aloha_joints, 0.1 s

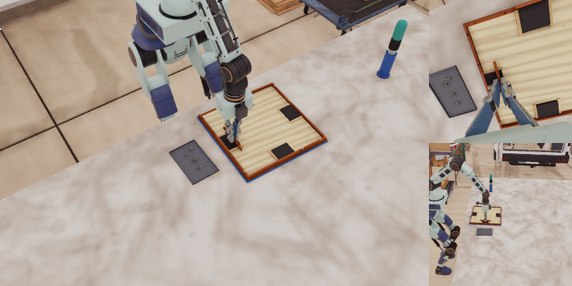R joints 28 45 21 106 -27 34 13, 500 -100 37, 0 0 -100, 7 100 0, 5. Torso joints 344. Base. Camera 1214 -636 1099, -53 34 -78, 56 83 -1
[0.493, 0.788, 0.362, 1.846, -0.465, 0.592, 0.228, 0.04, 0.344, 0.000, 0.000, 0.000]

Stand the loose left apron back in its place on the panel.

[0.495, 0.781, 0.365, 1.848, -0.462, 0.597, 0.226, 0.00, 0.344, 0.000, 0.000, 0.000]
